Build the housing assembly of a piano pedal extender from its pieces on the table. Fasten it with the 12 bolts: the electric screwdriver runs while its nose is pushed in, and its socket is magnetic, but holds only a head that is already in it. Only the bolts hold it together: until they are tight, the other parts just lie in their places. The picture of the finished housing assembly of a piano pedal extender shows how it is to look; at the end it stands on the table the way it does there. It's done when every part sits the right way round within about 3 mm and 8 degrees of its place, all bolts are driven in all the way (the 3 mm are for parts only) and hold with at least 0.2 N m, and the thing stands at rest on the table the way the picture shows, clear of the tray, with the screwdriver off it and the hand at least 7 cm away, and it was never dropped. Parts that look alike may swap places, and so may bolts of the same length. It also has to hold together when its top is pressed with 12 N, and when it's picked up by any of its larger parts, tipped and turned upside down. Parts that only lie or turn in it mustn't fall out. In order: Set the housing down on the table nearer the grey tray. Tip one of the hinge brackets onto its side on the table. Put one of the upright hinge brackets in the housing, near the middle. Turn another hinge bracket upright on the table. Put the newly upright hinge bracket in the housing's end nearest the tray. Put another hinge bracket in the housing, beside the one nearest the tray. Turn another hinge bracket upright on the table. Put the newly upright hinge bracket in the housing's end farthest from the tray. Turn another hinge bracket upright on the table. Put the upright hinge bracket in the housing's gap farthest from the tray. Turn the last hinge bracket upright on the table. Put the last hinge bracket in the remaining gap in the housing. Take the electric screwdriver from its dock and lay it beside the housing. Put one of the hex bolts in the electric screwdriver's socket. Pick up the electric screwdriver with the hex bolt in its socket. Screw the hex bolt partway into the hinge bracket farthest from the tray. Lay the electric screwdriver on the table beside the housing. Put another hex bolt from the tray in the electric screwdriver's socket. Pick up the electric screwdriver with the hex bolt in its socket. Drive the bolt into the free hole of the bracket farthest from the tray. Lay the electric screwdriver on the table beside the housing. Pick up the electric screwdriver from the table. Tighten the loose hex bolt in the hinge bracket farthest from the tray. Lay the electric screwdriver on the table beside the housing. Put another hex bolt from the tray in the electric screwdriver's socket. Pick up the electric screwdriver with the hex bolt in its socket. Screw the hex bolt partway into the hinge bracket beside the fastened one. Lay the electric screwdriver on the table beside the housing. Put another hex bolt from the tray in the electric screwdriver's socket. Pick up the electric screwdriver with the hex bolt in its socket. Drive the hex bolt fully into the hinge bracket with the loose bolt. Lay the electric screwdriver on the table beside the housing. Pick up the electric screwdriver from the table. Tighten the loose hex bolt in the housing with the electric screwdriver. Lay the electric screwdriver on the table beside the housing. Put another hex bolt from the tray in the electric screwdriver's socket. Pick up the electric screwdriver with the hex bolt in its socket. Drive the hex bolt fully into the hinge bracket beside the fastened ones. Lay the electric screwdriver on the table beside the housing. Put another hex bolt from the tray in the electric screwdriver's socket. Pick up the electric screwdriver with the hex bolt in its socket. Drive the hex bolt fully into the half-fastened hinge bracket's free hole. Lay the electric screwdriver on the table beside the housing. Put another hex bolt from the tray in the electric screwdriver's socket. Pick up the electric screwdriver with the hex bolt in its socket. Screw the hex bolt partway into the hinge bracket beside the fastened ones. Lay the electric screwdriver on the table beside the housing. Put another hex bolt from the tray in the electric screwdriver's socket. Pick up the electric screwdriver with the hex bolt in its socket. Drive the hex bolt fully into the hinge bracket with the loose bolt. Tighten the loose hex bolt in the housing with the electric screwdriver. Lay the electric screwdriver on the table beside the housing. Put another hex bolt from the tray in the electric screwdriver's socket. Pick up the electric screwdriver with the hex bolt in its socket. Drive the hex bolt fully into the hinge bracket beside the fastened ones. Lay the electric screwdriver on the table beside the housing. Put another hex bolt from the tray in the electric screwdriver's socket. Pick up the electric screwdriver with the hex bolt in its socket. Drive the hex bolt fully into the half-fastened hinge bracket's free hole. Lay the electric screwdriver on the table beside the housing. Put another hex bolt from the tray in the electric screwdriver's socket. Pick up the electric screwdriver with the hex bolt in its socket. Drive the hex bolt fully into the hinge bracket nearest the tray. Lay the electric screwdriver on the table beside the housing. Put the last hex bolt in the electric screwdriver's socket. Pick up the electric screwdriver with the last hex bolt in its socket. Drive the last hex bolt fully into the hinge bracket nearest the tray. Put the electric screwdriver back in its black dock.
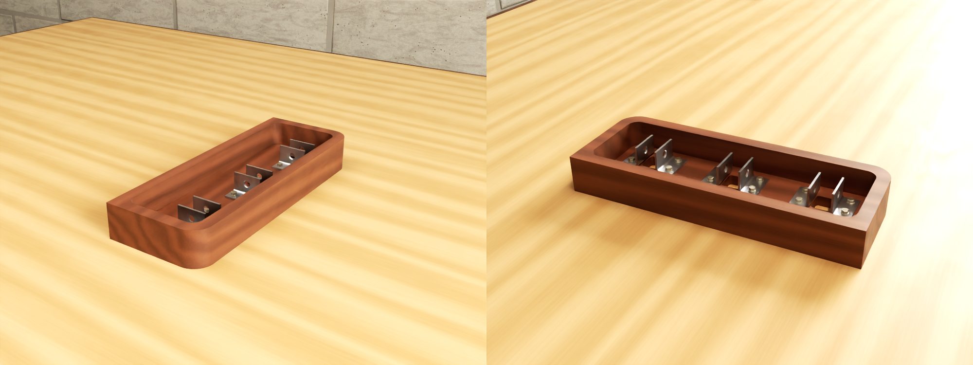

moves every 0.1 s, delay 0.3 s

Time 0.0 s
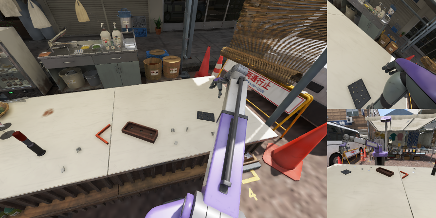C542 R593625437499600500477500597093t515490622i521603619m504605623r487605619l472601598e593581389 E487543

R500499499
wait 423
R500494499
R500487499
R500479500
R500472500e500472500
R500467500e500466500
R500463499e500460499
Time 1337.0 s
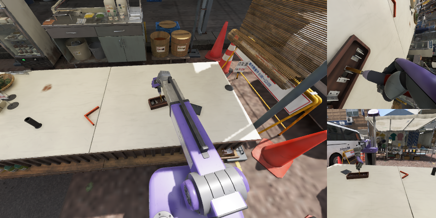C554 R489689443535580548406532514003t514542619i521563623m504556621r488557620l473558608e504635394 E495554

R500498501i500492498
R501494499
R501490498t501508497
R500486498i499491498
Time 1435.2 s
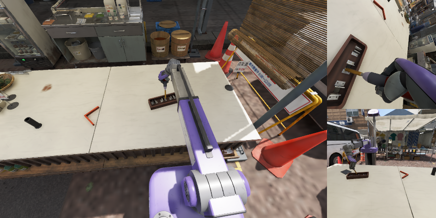C554 R501683451525592530403522513008t515535621i521562623m504555621r488555620l473557607e519628411 E495554

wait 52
R500497499
R496493498498502502500
R490488497497504503500
R481487496494507505500
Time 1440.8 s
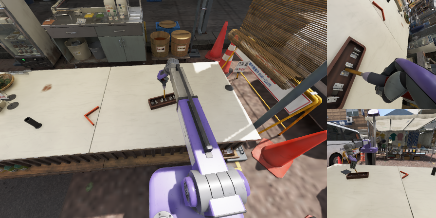C554 R499682451525592530403522513008t515535621i521562623m504555621r488555620l473557607e517627410 E495554

R475490494492510507500
R473496493490512509500
R476501493489513510500
R478504492489514511500
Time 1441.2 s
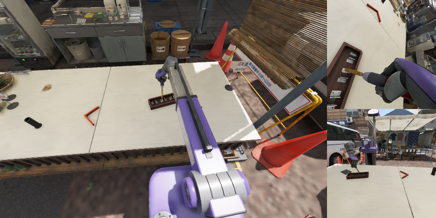C554 R494679449523595523403519518008t515535621i521561623m504555621r488555620l473557607e515625411 E495554

R480506490490514512500
R482507488491514512500
R484509487491514513500
R485511486491515513500i500491498
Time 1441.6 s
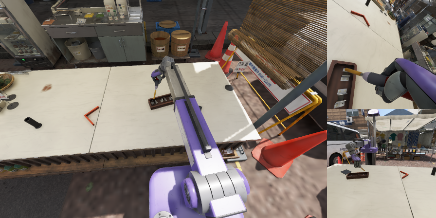C554 R485680446513599506406510533008t515535621i521561623m504555621r488555620l473557607e510625412 E495554

R486513485492515513500
R486514483493514514500
R486516482494514514500t502513496
R483517481494514514500
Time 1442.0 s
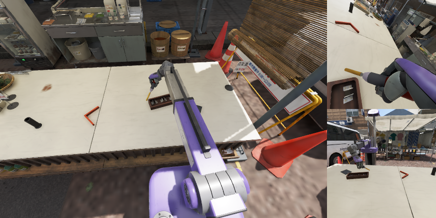C554 R477684441497600493413500550008t515535621i521561623m504555621r488555620l473557607e510631409 E495554

R480518479495514514500
R477519474496514515500
R475521470496514515500
R472524467497514515500t503513495
